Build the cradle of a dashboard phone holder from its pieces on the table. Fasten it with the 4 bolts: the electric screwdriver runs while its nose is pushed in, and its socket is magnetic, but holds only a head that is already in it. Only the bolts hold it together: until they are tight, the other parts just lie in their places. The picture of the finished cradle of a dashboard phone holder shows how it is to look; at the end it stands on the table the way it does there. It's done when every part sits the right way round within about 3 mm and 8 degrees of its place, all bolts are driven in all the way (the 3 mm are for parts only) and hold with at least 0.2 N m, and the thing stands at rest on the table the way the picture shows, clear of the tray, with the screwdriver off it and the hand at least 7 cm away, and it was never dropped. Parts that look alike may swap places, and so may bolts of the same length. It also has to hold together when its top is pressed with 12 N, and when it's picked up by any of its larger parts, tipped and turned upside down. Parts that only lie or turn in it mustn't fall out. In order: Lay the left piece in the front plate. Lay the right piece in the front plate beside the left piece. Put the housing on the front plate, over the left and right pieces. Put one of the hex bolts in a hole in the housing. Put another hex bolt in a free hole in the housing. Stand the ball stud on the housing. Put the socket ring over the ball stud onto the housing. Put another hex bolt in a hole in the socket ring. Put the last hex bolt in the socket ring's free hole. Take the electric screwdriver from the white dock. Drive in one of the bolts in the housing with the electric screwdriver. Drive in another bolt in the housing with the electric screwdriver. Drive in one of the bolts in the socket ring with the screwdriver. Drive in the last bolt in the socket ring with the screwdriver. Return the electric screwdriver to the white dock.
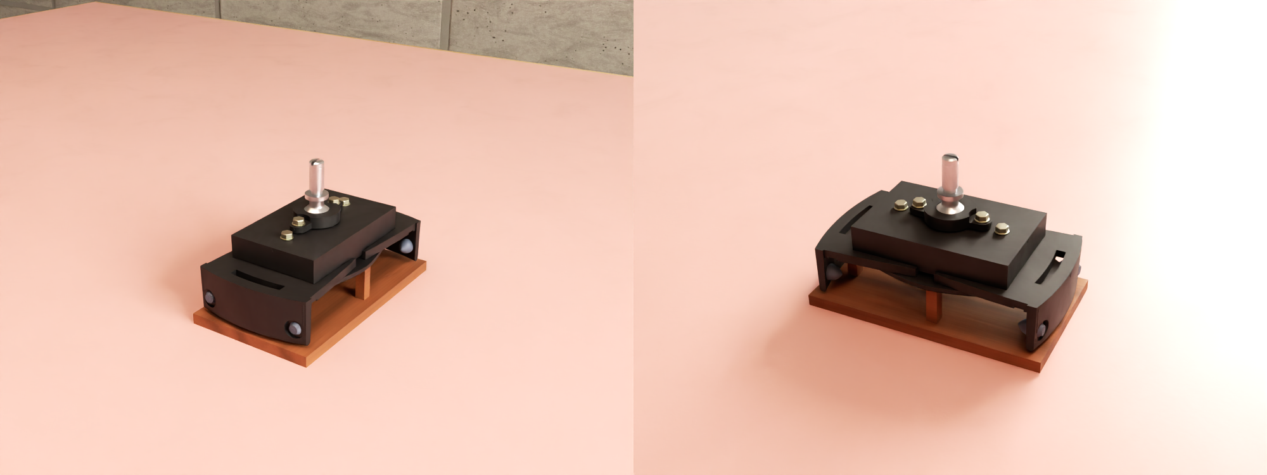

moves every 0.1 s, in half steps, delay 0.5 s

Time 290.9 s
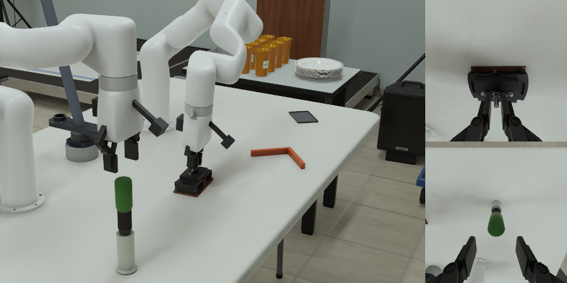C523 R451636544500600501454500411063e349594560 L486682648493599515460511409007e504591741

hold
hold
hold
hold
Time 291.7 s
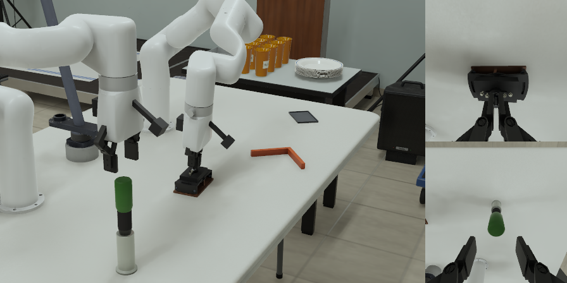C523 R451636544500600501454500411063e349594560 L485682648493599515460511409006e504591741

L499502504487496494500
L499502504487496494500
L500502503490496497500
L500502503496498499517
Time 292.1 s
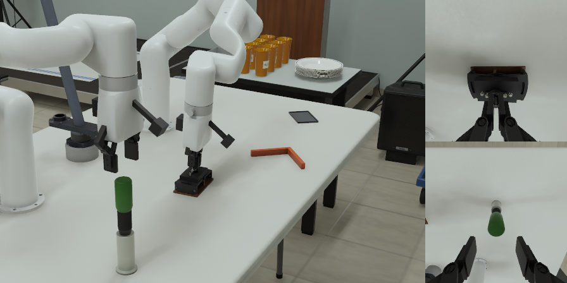C523 R451636544500600501454500411063e349594560 L486682648495599513460509409006e504590742

hold
L500502500
hold
hold
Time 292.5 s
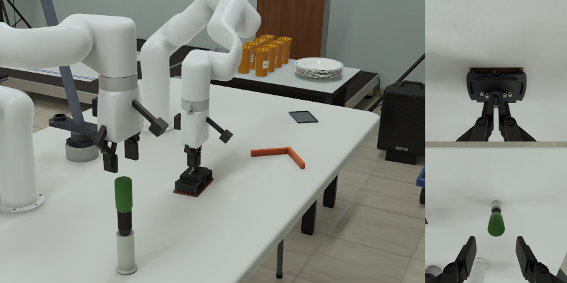C523 R451636544500600501454500411063e349594560 L485682649500600502464501407006e503587748

L500494500
L498484499
L498472499
L499466502
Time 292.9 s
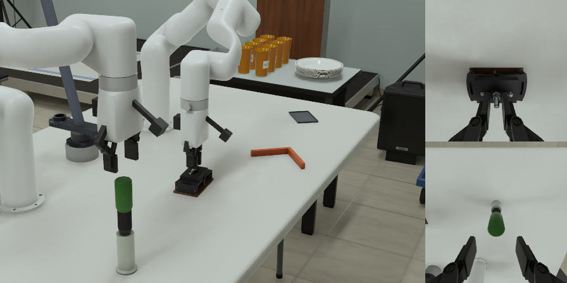C523 R451636544500600501454500411063e349594560 L485682649500600501464501407023e503587748

L502466501
L500474500
L498484499
hold
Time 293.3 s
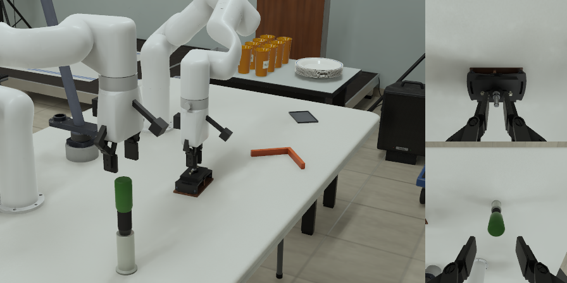C523 R451636544500600501454500411063e349594560 L485680649500600501464501407023e503586749

hold
L500500500
hold
hold
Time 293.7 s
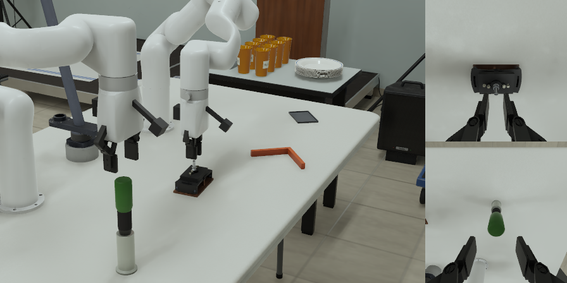C523 R451636544500600501454500411063e349594560 L485674649500600501464500407023e502584751

hold
hold
hold
hold
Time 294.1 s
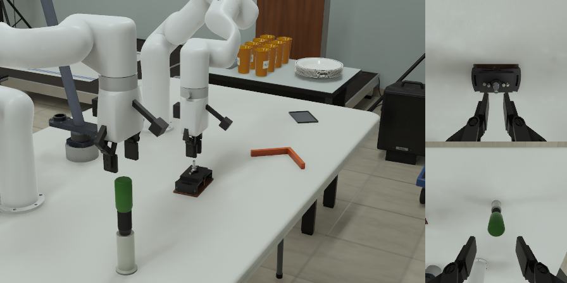C523 R451636544500600501454500411063e349594560 L485674649500600501464501407023e502584751

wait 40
R500504500
R501516498
R501534498500500500492
R501552498
R501562498e492522488
R500566497
R500560500
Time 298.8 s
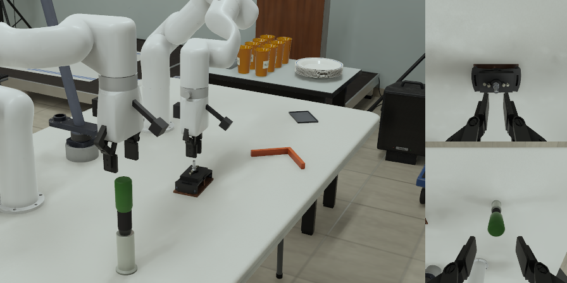C523 R451636544500600501454500411063e349594560 L485674649500600501464501407023e502584751

R502546501
R499538502
R498520499e495512496
hold
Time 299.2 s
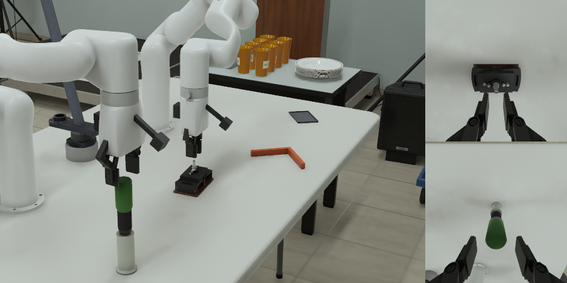C523 R452647544499600501454500411055e348598558 L485674649500600501464501407023e502584751

hold
R502500501500500500460
R500500500500500500460
R500500500500500500460
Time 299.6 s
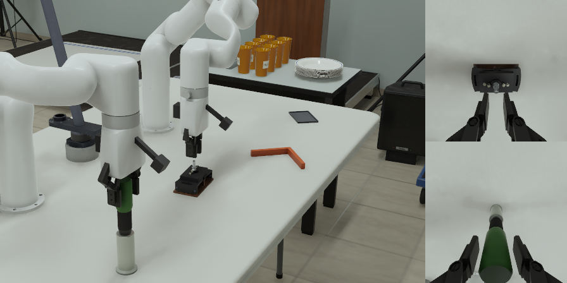C523 R452656544499600501453500411056e347600558 L485674649500600501464501407023e502584751

hold
R500500500500500500460
R500500500500500500462
hold
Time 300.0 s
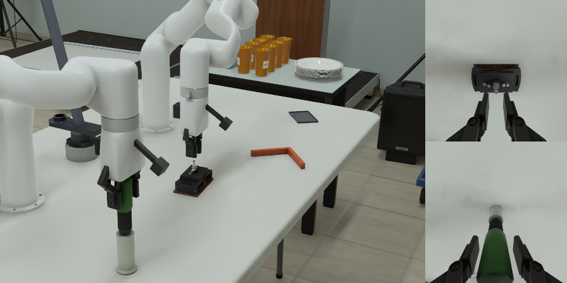C523 R452657544500600501454500411055e347601557 L485674649500600501464501407023e502584751

hold
hold
hold
hold
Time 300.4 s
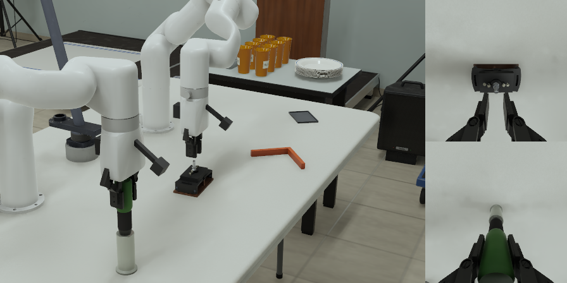C523 R452657544500600501454501411037e347601557 L485674649500600501464501407023e502584751

hold
hold
hold
hold
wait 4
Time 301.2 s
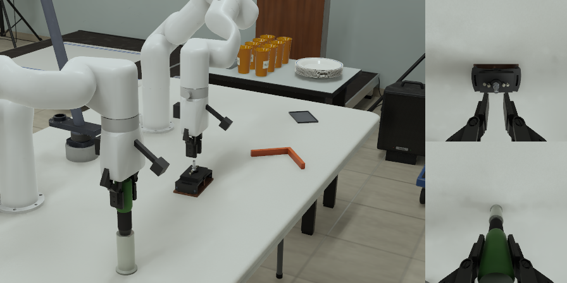C523 R452657544500600501454501411037e347601557 L485674649500600501464501407023e502584751

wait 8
R500496500 L500492500500502500476
R500488500 L502478501499504502500
R501476498 L503470500496512505500
R503466500 L506476500495524512500e523520522
R503460500 L507486501493532515500
R502454501 L510494501491534516500
R501448498e507486504 L506496500489536517500
R500450500 L507498501489536517500
R502450501 L507498501487534515500
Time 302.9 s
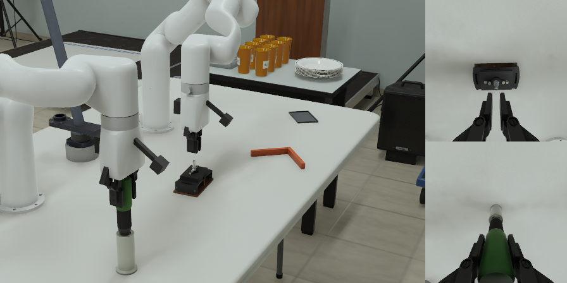C523 R452654543500600501453500412037e347599558 L485670650497600499458498409002e503585754

R500450503 L504500501487534515500
R502454507e510486506 L506500502486534514500
R504456511 L509500502486534514500
R508460522 L506498500483534514500
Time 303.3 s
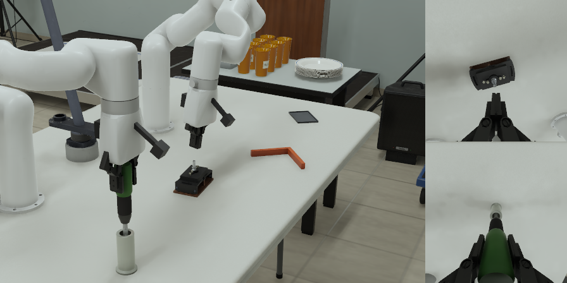C523 R452646544500600501454500411037e348597559 L486668650487599495441488420000e508590757

R508466531 L506500502483534514500e523550519
R514476543 L506500502481532513500
R516486553e513490503 L504500501480532512500
R520488564 L507498501478532513500
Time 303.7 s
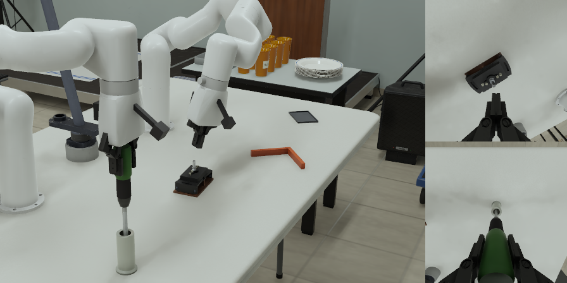C523 R452636544500600501453501412037e350594560 L488668650473596490424473441000e515599763

R518490565 L506500502480532512500
R521488565e517488504 L507500501477530512500
R521492562 L506500502475530511500
R521494559 L509500502475528511500
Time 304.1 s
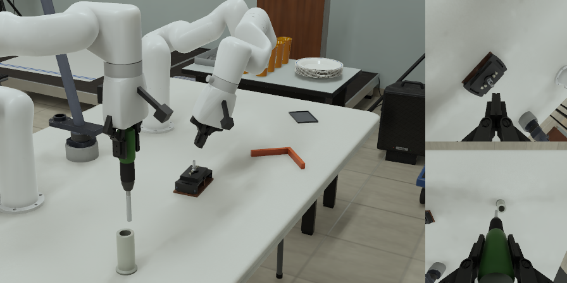C523 R454630551500600501453500412037e352591562 L489668650462591486415459466000e519609767

R521494565500500500500e522486505 L504498501474530509500
R521496562 L507502501475528511500
R521496565 L507502501473528511500
R522496563e526486506 L507502501471526510500
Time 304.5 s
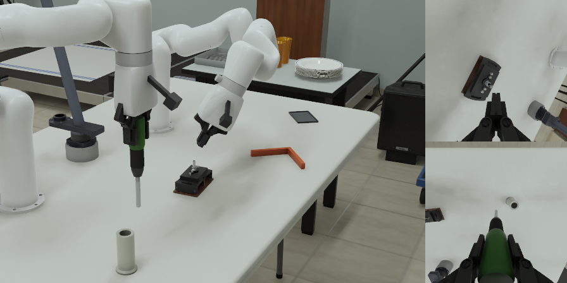C523 R458628565500600500454500411037e356588563 L491668651451585481415449492000e521618770

R521498562 L506502500471526510500
R520500564 L507502501472526508500e499552504
R521500565 L506504502471524507500
R520502566e531486510 L506504502468524507500
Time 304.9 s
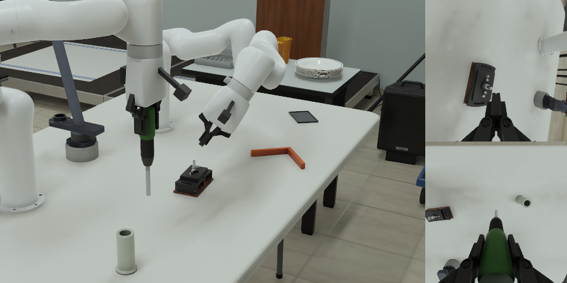C523 R462628578499600500453500411037e360585564 L492668651441577477419444519000e523628772

R520502566 L509506502467522509500
R520504564 L507508501468522507500e496536505
R522502563 L507508501468520507500e498514506
R522504561 L507508501467520509500e499500507
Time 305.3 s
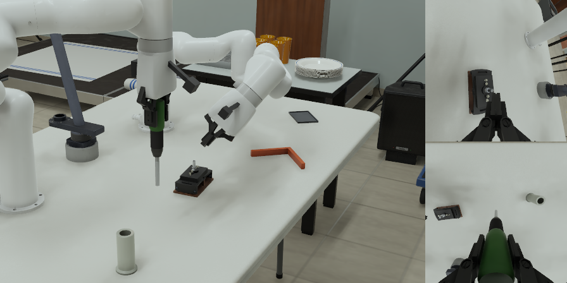C523 R466628591499600500453500412037e366582566 L493668651432568474429446545000e523638773

R521502562 L507512501465518507500e498506506
R520506564 L504512501465518507500e499508504
R520506564 L506510502465516507500e499502504
R520506564 L507514501464516506500e499508502
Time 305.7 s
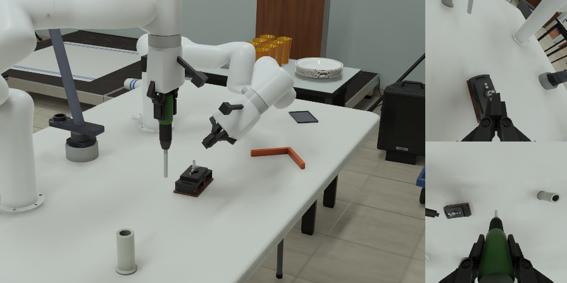C523 R470629604499600500454500411037e372578570 L495670652424558470440456567000e522645774

R518504562 L506516500464514506500e498512499
R518502562 L497526497466514506500e498514496
R520504564 L488532493468510504500e498514493
R521506559 L479538490476508503500e499508492
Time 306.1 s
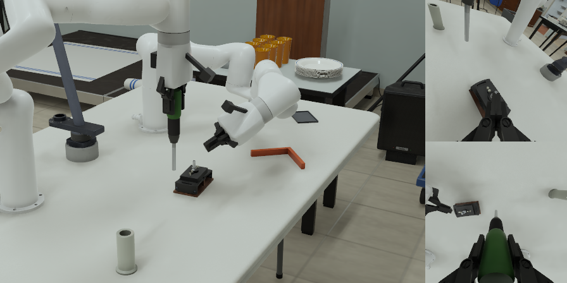C523 R474630615499600500453500412037e377576573 L496671652418548468450470581000e522646775

R517508554 L476534491487504502500e501494493
R514508543 L482520493
R511508533 Le501490498
R508512522
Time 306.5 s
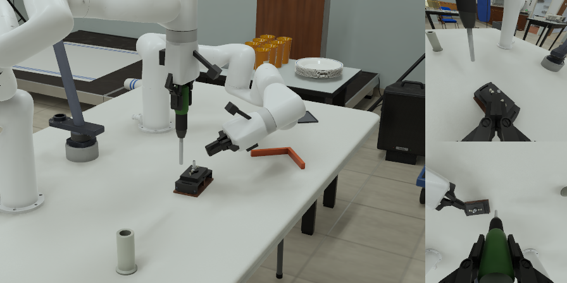C523 R478631630499600500453500412037e386572581 L497676651413535466461493592000e521648774

R504514514 L502500501
R504512508
hold
hold
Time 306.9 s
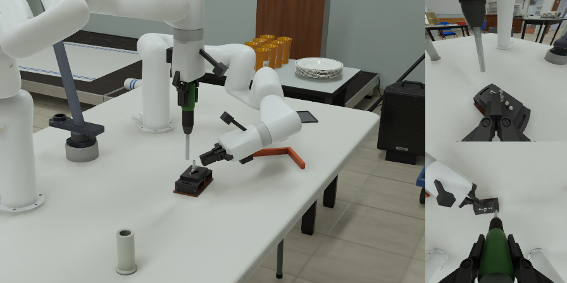C523 R481633640499600500453500412037e390570586 L493681650411531466464500593000e522647773

hold
hold
hold
hold
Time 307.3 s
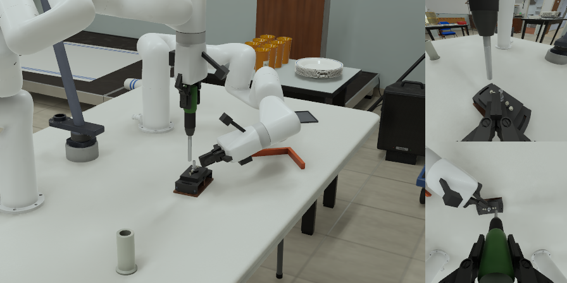C523 R483636643499600500453500412037e392569588 L493682650411531466464500593000e522647773

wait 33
L500506500
L500512500
L499516502
L497514500
hold
L500504500
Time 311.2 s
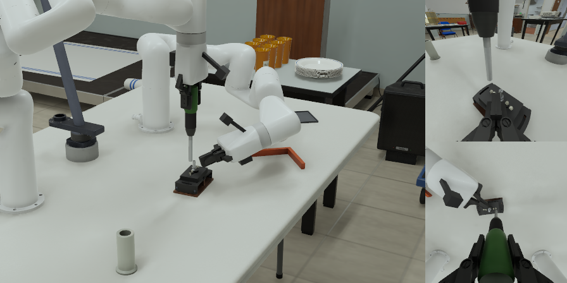C523 R483636643499600500453500412037e392569588 L493682650411531466464500593000e522647773

hold
hold
hold
L500506500
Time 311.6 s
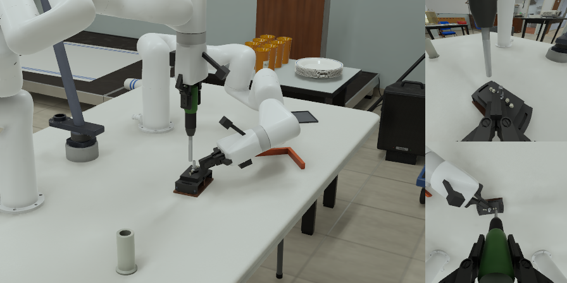C523 R483636643499600500453500412037e392569588 L493685650411531466464500593000e522648773

L500512500
L499516502
L499516502
L499520502
L497522503
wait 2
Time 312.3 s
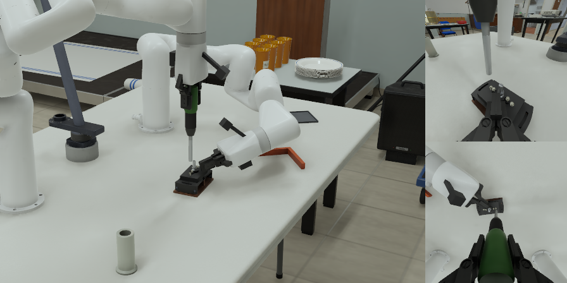C523 R483636643499600500453500412037e392569588 L493686650411531465464500593000e521648773

L497520503
hold
L497518503
hold
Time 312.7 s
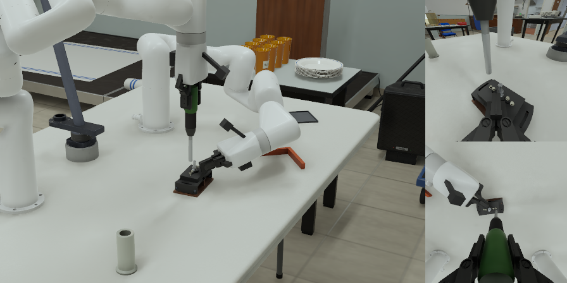C523 R483636643499600500453500412037e392569588 L493686650411530465464501593000e521649773

hold
hold
hold
hold
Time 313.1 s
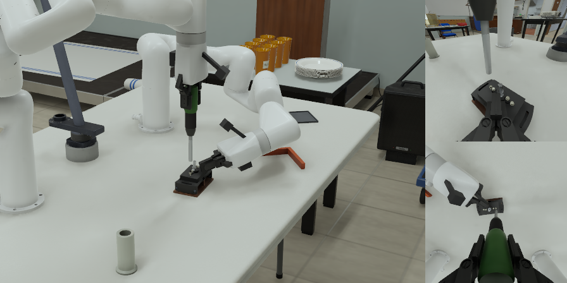C523 R483636643499600500453500412037e392569588 L493686650411530465464501593000e521649773

hold
hold
hold
hold
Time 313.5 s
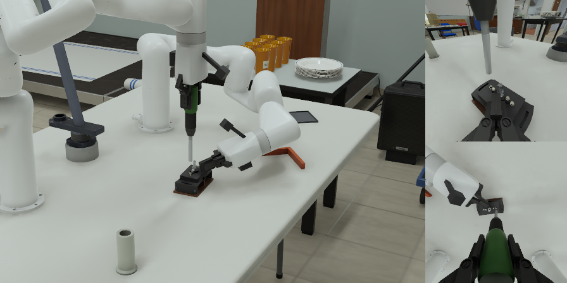C523 R483636643499600500453500412037e392569588 L493686650411530465464501593000e521649773

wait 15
L496518505
hold
hold
hold
L495520506
hold
L495518506
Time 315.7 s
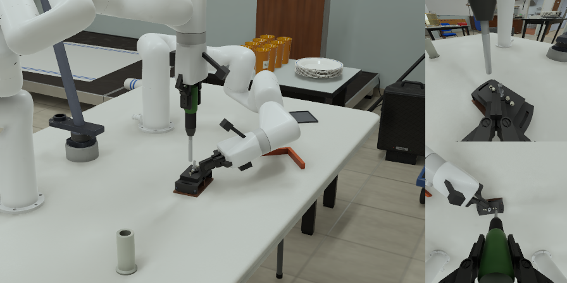C523 R483636643499600500453500412037e392569588 L493686650411530465463501593000e521649773

hold
hold
hold
hold
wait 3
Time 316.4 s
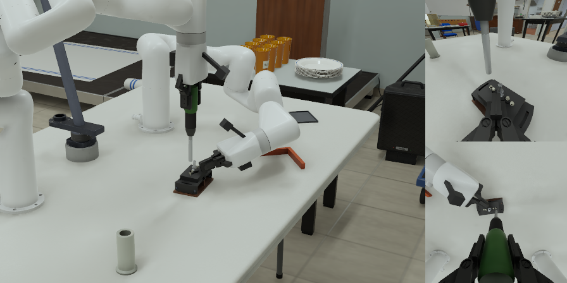C523 R483636643499600500453500412037e392569588 L493686650411530464463501593000e521649774

hold
hold
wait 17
L495520506
L495520506503504497500
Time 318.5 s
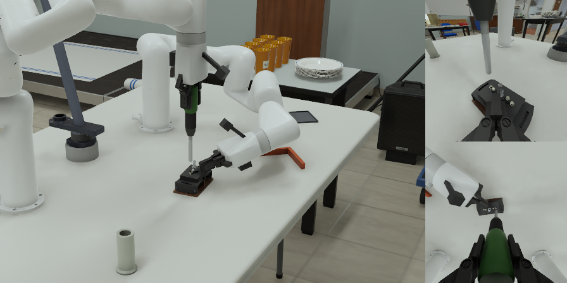C523 R483636643499600500453500412037e392569588 L493686650411530464463501593000e521649774

hold
hold
L495518506504502498500
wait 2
L495520506
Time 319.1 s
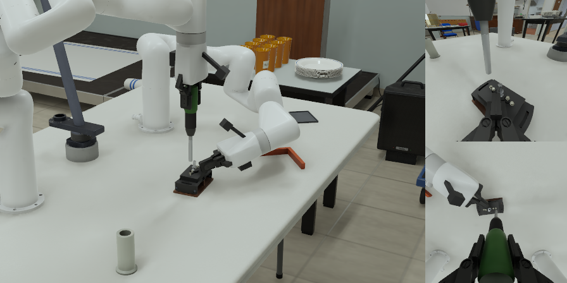C523 R483636643499600500453500412037e392569588 L493686650411530465463501593000e521649774

hold
hold
hold
hold
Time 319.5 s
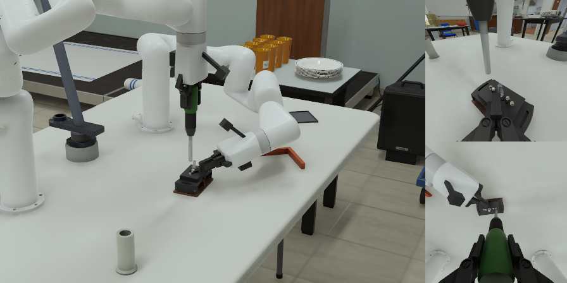C523 R483636643499600500453500412037e392569588 L493686650411530465464502593000e521649773

hold
hold
hold
hold
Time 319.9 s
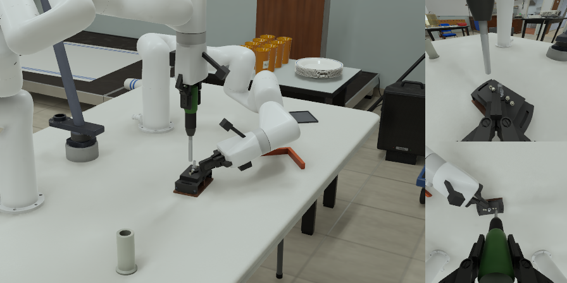C523 R483636643499600500453500412037e392569588 L493686650411530465464502593000e521649773

hold
hold
hold
hold
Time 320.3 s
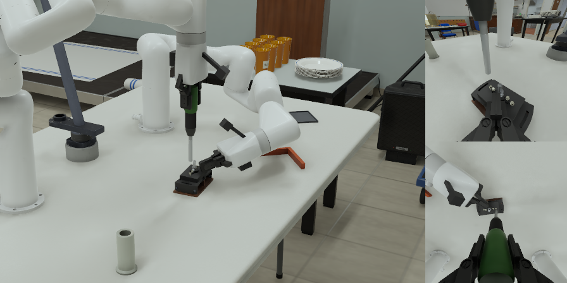C523 R483636643499600500453500412037e392569588 L493686650411530465464502593000e521649773

hold
hold
hold
hold
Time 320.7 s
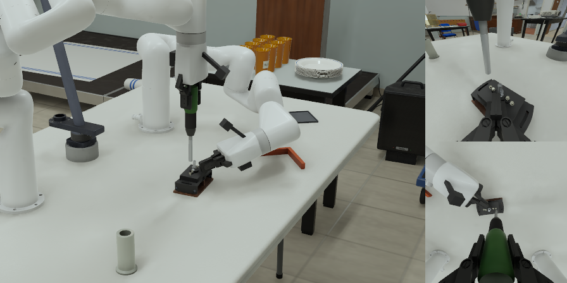C523 R483636643499600500453500412037e392569588 L493686650411530465464502593000e521649773

hold
hold
hold
hold
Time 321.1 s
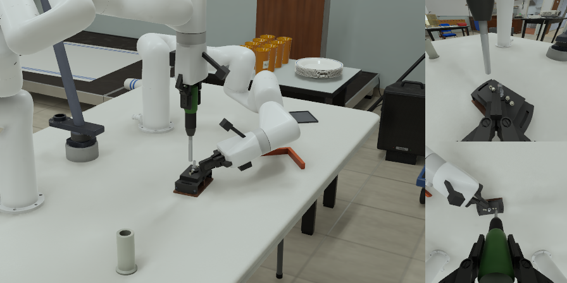C523 R483636643499600500453500412037e392569588 L493686650411530465464502593000e521649773

hold
hold
R499502502
R499514502e504504493
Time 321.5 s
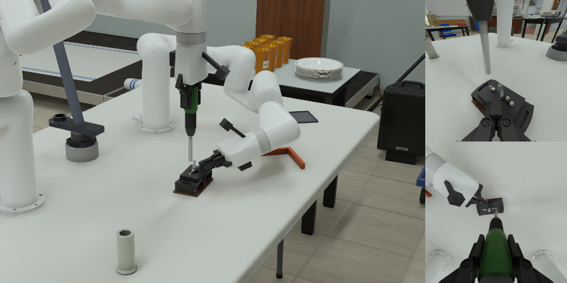C523 R483636643499600500453500412037e392569588 L493686650411530465464502593000e521649773

R496526502
R497532500
R499528504
R502520501
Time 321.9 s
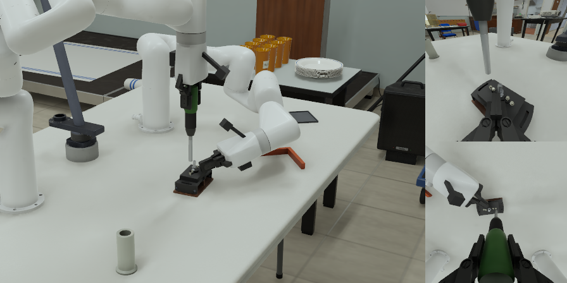C523 R483636643499600500453500412037e392569588 L493686650411530465464502593000e521649773

R499514502
R501506498
hold
hold
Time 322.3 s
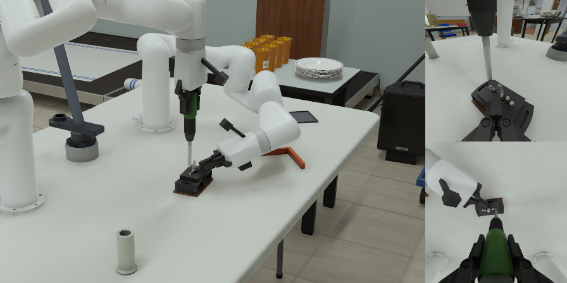C523 R482641643499600500453500412037e392570587 L493686650411530465464502593000e521649773

hold
hold
hold
hold
